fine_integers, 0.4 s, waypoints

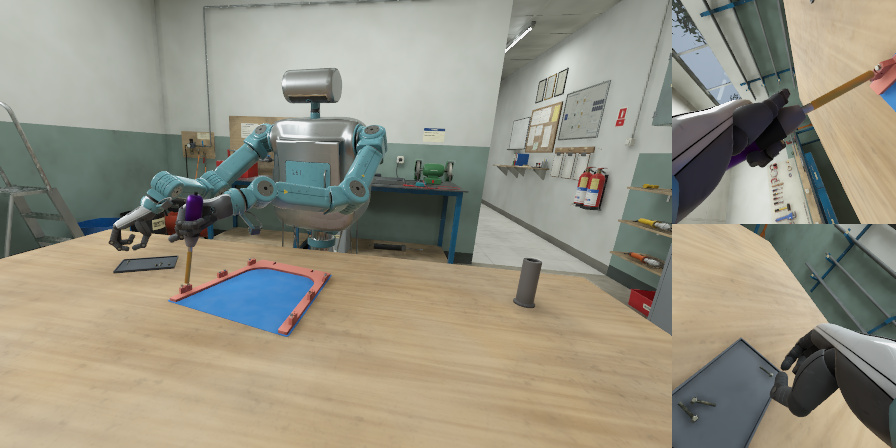R 657 -298 33, 7 6 -100, 76 -65 2, 0, tips 18 37 106, 19 58 108, 6 44 74. L 771 57 158, 87 23 -43, -33 93 -16, 0, tips 65 -96 78, 21 -30 75, 5 -27 62. Base. Camera 1187 598 353, -89 -40 -24, -42 91 4
65676,-29777,3290,-28345,-12961,-1383,0,1772,3670,10620,1855,5764,10772,637,4372,7435,77141,5729,15840,-4368,19702,520,0,6502,-9643,7835,2105,-2974,7501,524,-2691,6231,0,0,0

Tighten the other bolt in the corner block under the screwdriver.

65673,-29757,3302,-28333,-12936,-1433,31,1693,3695,10662,1812,5767,10831,632,4347,7415,78042,2934,17631,-3000,19245,2537,46,6414,-9545,8045,2143,-3035,6801,554,-3226,5741,13,-55,0
